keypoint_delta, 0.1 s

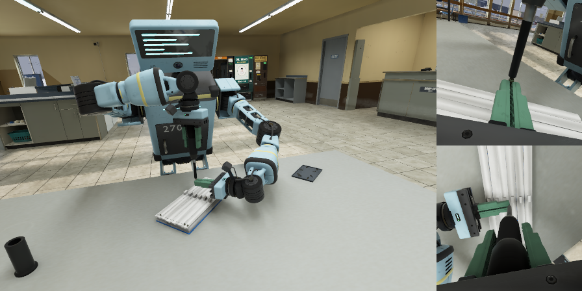R -100 232 706, 0 100 -1, -93 0 36, 34. L -89 381 702, -90 8 42, 43 0 91, 2. Base. Camera 474, -1 32 95, 100 4 0

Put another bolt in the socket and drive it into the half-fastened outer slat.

R500502500468499513532499488 L500500500498500496502500504
